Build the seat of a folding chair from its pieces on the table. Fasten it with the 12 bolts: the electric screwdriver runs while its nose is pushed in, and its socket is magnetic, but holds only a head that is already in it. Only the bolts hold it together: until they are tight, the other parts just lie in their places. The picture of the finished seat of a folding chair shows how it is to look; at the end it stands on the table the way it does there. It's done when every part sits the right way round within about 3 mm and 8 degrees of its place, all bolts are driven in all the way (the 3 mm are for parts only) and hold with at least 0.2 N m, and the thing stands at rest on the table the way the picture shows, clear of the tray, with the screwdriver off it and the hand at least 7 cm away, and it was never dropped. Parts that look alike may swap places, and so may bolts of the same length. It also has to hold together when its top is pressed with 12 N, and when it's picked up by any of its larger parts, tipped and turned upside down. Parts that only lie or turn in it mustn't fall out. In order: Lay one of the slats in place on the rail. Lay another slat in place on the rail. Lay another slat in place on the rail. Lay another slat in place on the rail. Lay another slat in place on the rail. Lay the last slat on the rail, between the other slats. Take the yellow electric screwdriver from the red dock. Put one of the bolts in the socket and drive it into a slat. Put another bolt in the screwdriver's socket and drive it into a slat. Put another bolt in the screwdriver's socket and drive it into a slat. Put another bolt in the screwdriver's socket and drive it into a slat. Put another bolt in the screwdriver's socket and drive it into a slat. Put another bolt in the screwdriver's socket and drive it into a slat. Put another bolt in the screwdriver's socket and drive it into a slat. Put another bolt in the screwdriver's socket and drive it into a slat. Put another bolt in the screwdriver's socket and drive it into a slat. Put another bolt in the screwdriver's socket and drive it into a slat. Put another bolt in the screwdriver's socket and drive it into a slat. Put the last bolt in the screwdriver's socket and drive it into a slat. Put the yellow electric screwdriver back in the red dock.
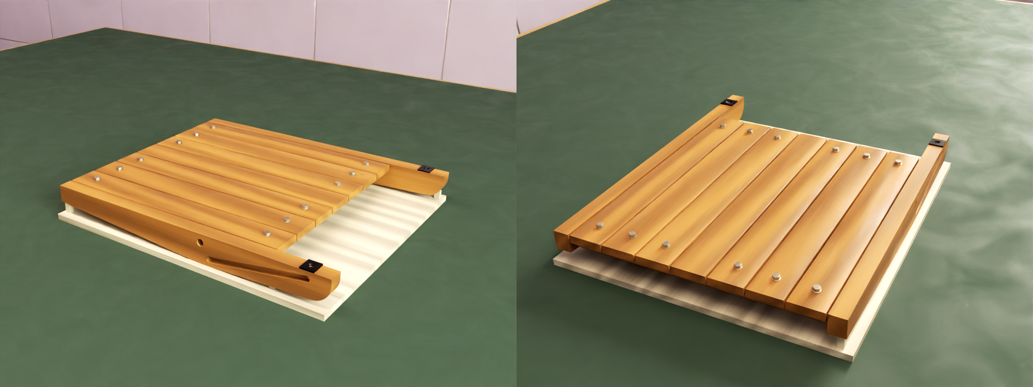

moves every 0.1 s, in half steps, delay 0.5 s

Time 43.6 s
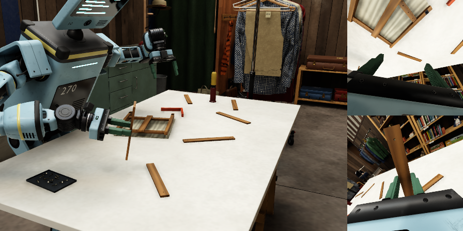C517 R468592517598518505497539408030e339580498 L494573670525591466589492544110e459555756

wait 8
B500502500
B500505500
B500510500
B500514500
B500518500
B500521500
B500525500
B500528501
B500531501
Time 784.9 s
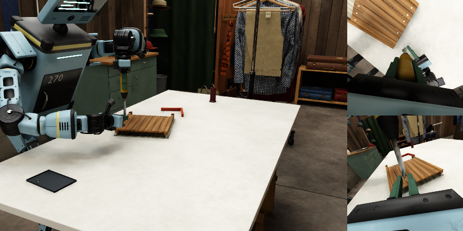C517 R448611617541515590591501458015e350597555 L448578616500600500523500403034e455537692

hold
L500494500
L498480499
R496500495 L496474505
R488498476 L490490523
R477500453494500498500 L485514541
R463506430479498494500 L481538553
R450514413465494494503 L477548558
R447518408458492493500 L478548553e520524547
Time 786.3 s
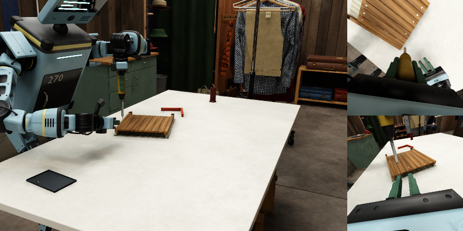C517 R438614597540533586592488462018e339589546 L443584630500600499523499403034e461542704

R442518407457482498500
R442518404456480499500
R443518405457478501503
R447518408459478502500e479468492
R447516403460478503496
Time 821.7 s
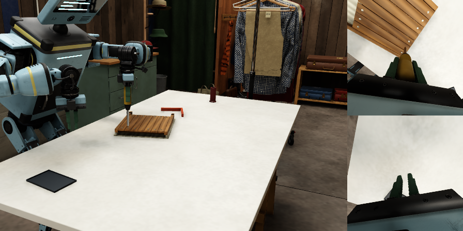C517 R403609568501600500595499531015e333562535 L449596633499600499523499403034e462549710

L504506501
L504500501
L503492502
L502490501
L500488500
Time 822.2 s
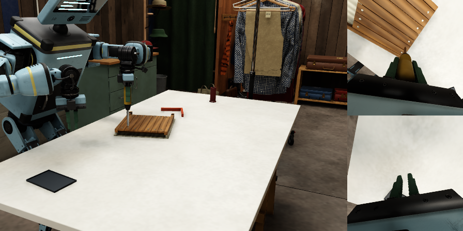C517 R403609568501600500595499531015e333562535 L449596633499600499523499403034e463549710

L500494500
L500500500
L500506500
L500508500
L500506500
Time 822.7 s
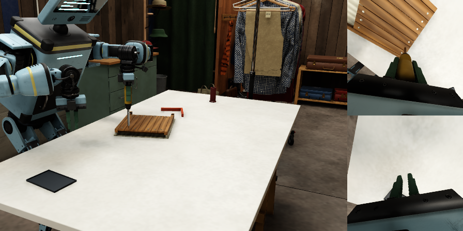C517 R403609568501600500595499531015e333562535 L450594634500600499523499403034e463548710

L501510498
L501512498
L503510500
L503510500
L502506501
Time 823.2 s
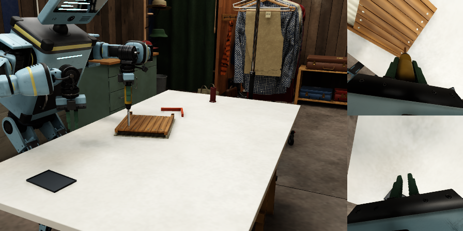C517 R403609568501600500595499531015e333562535 L450595633500600499523499403034e463548710

hold
L499498502
L497498500
hold
L500498500
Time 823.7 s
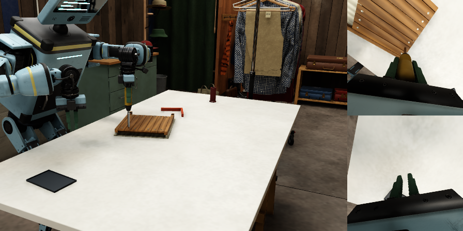C517 R403609568501600500595499531015e333562535 L450597633499600500523500403034e463550710

hold
L503500500
hold
hold
hold
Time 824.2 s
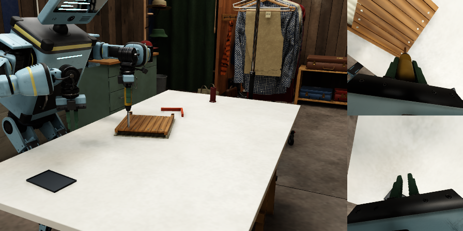C517 R403609568501600500595499531015e333562535 L450597634500600499523499403034e463550710

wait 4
L500502500
L500506500
L500510500
L501510498
L503510500
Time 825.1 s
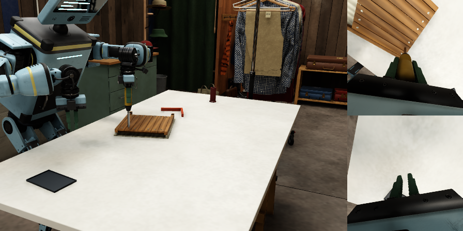C517 R403609568501600500595499531015e333562535 L450597633499600499523500403034e463550710

L502510501
L502510501
hold
hold
L500510500
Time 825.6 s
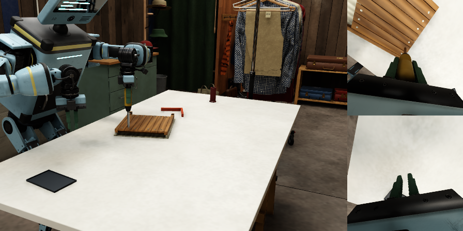C517 R403609568501600500595499531015e333562535 L450598633499600500523500403034e462550709

hold
hold
L501508498
hold
L500510500
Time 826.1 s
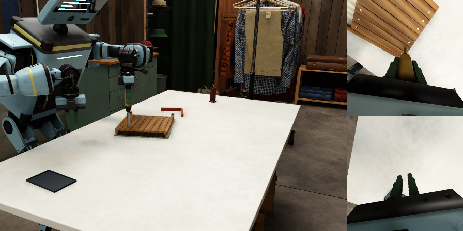C517 R403609568501600500595499531015e333562535 L450598633499600499523500403034e463550710

hold
L502510501
hold
hold
hold
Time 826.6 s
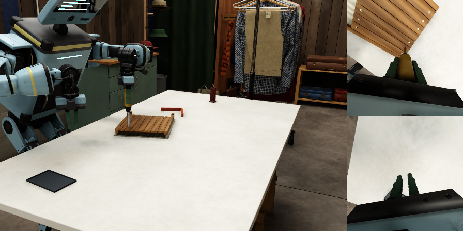C517 R403609568501600500595499531015e333562535 L450599633500600500523500403034e462550709

hold
L503510500
hold
hold
Le500496500
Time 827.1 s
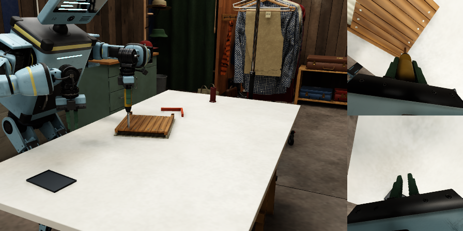C517 R403609568501600500595499531015e333562535 L450599633500600499523500403034e462551710

hold
hold
hold
L502510501
hold
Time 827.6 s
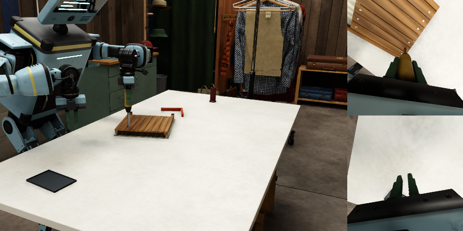C517 R403609568501600500595499531015e333562535 L450599633499600500523500403034e462550709

L500510500
hold
hold
hold
L503510500
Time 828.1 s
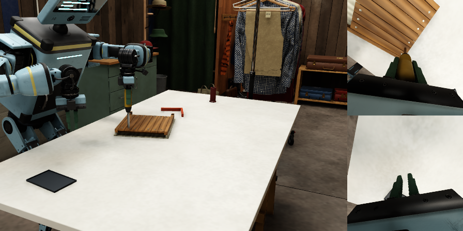C517 R403609568501600500595499531015e333562535 L450599633499600499523499403034e463550710

hold
hold
hold
hold
L503510500
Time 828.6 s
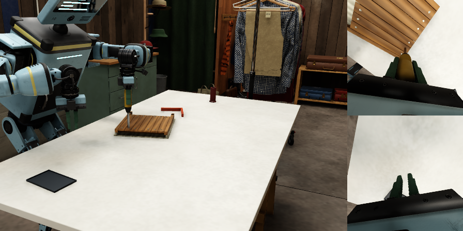C517 R403609568501600500595499531015e333562535 L450599633499600499523500403034e462550710

L502510501
L500510500
hold
L500510500501500498500
hold
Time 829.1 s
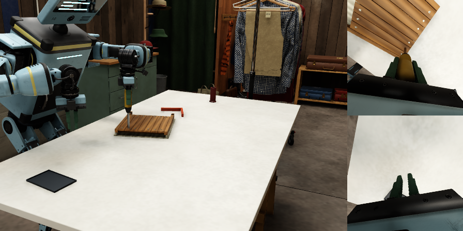C517 R403609568501600500595499531015e333562535 L450599633499600500523500403034e462550710

hold
hold
hold
hold
hold
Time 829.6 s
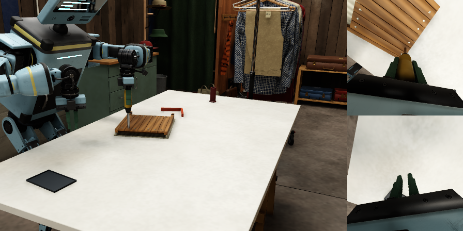C517 R403609568501600500595499531015e333562535 L450599633500600500523500403034e462550709

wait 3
L502508501
L502500501500498500500
L502492501500494500500
L502488501500490500500
L501484498501488498500
hold
L498494499500498500500
L500498500
hold
hold
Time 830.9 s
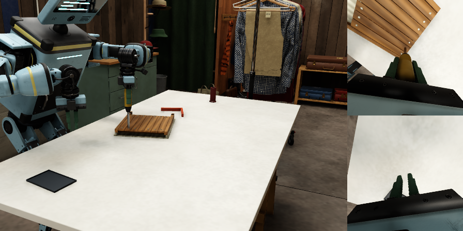C517 R403609568501600500595499531015e333562535 L450598633499600499528500404034e462549709

hold
hold
hold
hold
hold
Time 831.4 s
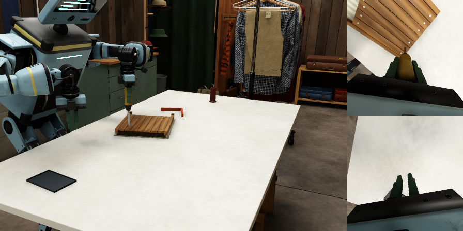C517 R403609568501600500595499531015e333562535 L450597633500600500530500405034e462549709

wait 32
L502484501
L502462501
L502438501
L502424501
L500418500e497452498
Re501496498 L499424502
L498448503
L500474500
L500498500
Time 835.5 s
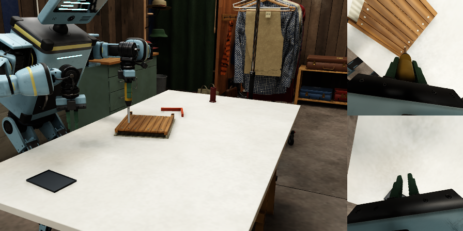C517 R403609568501600500595499531015e333562535 L450585634500600500530500405034e462543709

hold
hold
hold
B502503500
B507508501
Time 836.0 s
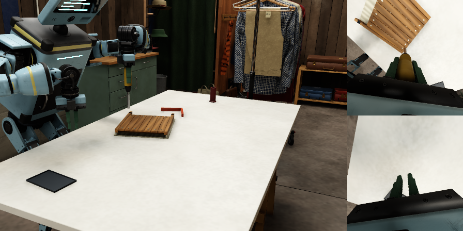C517 R403609568501600500595499531015e333562535 L450574634500600500530500405034e461536708

B512514501
B517519502
B521524502
B524528502
B526531502
B529533503
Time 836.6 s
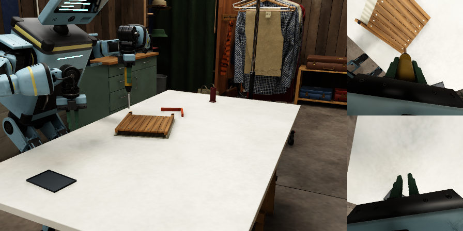C517 R405609569501600500595499531015e337562537 L452574635500600500530500405034e465536710

B530535503
B531536503
B531536503
B530535503
B528533502
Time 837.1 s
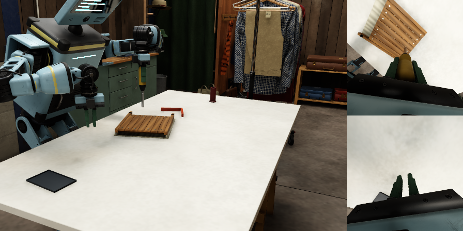C517 R424609577501600500595499532015e357562545 L471574643500600500531500405034e484536719

B526530502
B523526502
B519522502
B515518502
B511513501
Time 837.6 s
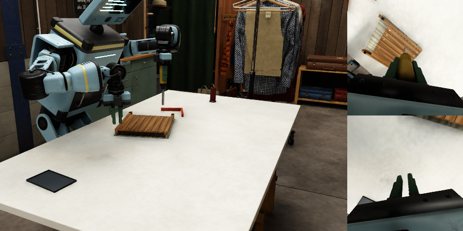C517 R449609588500600500594499533015e382562555 L495574655500600500532500405034e507536731

B506507501
hold
hold
hold
hold
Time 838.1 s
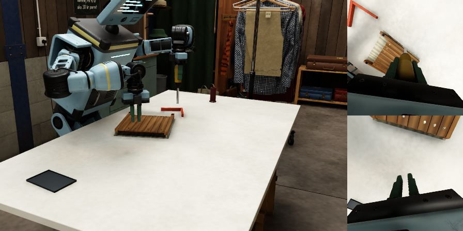C517 R466609596500600500594500534015e397562561 L511574663500600500533500406034e520536738

hold
hold
hold
hold
hold
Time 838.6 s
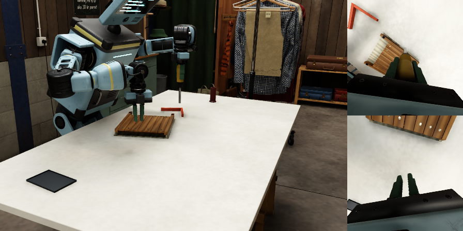C517 R466609596501600500594499534015e397562561 L511574663500600500533500406034e520536738

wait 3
L505498514500498500500
L513500532500496500500
L524500558500494500500e509490562
Re500500500 L532498584500492500500e509480589
L540494597500490500500
L543498599502490501500
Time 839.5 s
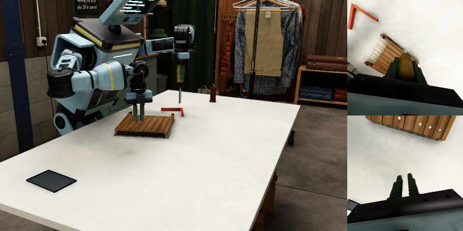C517 R466609596501600500594499534015e397562561 L512574665500600500534500406034e521536739

L544492595500490500500e495502594
L541500595502490501500
L537500595502490501500
L535498593500490500500
L535496593501490498500e475504584
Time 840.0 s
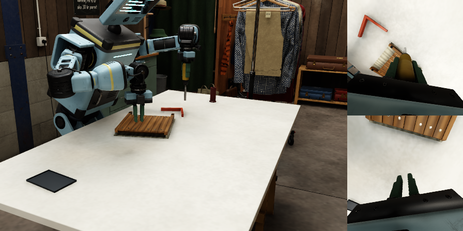C517 R466609596501600500594499534015e397562561 L522574689500600499542499409034e523535761

L537498595501490498500
L539500594500490500500
L541502595502490501500
L541498595500490500500
L541500595500490500500
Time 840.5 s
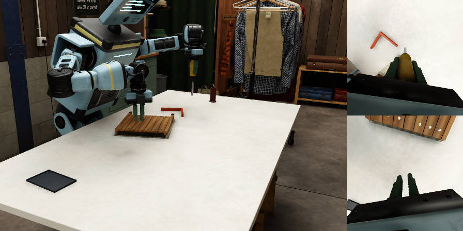C517 R466609596501600500594499534015e397561561 L532574714500600500550500413034e518538786

L543500597501490498500
L543498597501490498500
L542496598500488500500
L545496601500488500500
L545496601501490498500
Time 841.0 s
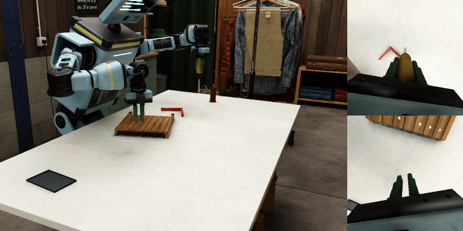C517 R466609596501600500594499534015e397561561 L543575741500600500558500419034e509541804

L543496599501490498500
L540496597500490500500
L539496594502490501500
L541496593503490500500
L541498593501490498500
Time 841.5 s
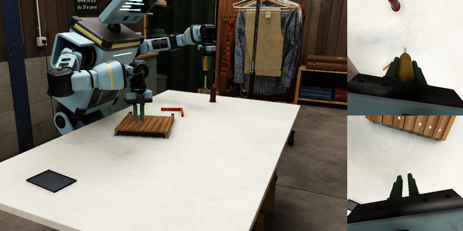C517 R466609596501600500594499534015e397561561 L554574765500600500565500424034e500543815

L537500590501490498500e498492503
Re501508498 L533498582501492498500
L526496562501494498500e506494495
L517496538500496500500
L511492516
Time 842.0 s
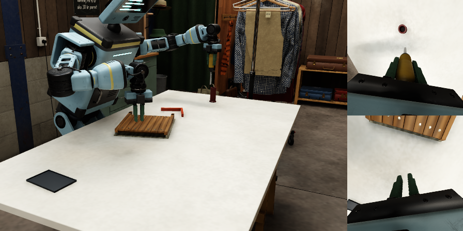C517 R466609596501600500594499534015e397561561 L565574792500600500572500431034e497543818

hold
hold
hold
hold
hold
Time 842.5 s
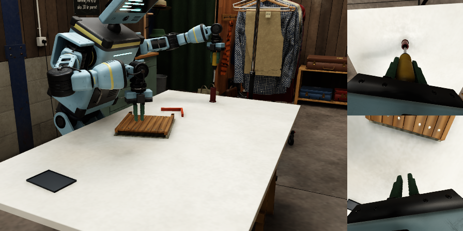C517 R466609596500600500594499534015e397561561 L571574807500600500576500435034e498542817

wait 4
L500504500
L500528497
L499554494
L500570497
L500574500
L498576503
L496574502
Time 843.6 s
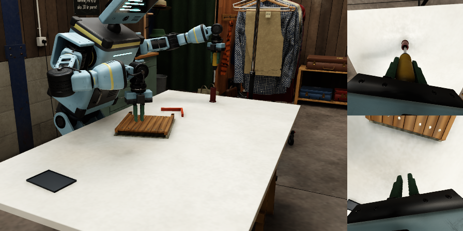C517 R466609596501600500594499534015e397561561 L571575806500600500576500435034e498543817

L498564499
L500554497
L501536498
L500520500
L503510500
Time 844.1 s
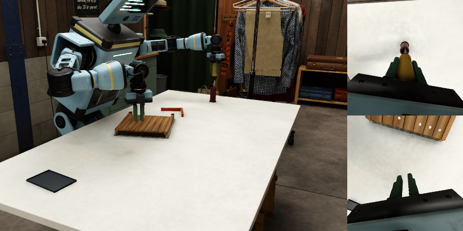C517 R466609596501600500594499534015e397561561 L571597806500600500576500435034e495548820

L504508501
L504506501
hold
hold
hold
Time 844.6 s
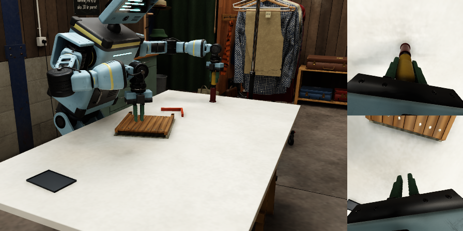C517 R466609596501600500594499534015e397561561 L570606806499600500576501435034e495550820

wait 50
L504504501
L504506501500500497522
L504504501
hold
hold
hold
L499484502
L499462502
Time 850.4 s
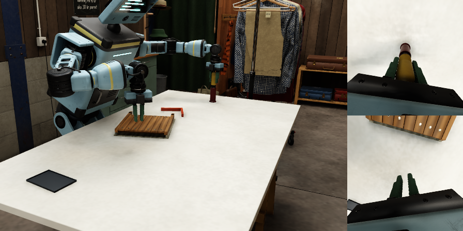C517 R466609596501600500594499534015e397561561 L571607806500600500576500435049e495550820

L500440500
L500426500
L501420498e509478492
Re500500500 L501422498
L501440498e509482492
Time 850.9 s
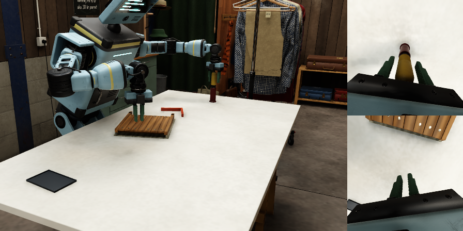C517 R466609596501600500594499534015e397561561 L571603806500600500576500435056e495549820

Re501508498 L500462500
L500474503e502486497
Re500506500 L498496503
Le500492500
Re501510498
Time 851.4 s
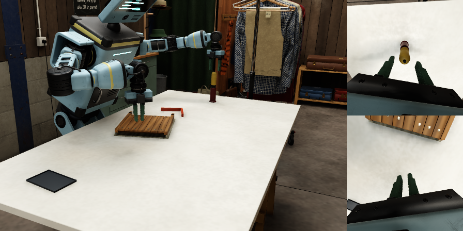C517 R466610596500600501594500534015e397561561 L571584806500600500576500435056e497545819

Le500492500
Re501508498 L498506499
Le500490500
Re501512498
Le499490502
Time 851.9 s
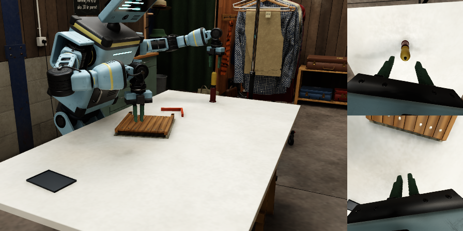C517 R467609596501600500594499534015e397560561 L571580806501600500576499435056e497544818

Re501512498
Le499490502
Re501508498
Le500492500
Re500506500
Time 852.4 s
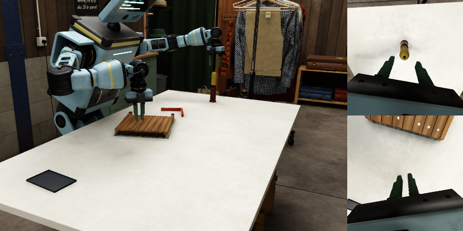C517 R466610596500600501594500534015e397561561 L571581806500600500576500435056e497545818

Le500492500
Re501508498
Le500492500
Re501508498
Le500490500
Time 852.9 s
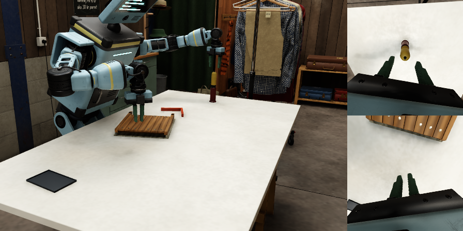C517 R467609596501600500594499534015e397560561 L571579806501600499576499435056e497544818

Re501512498
Le499490502
Re501512498
Le499490502
Re500508500
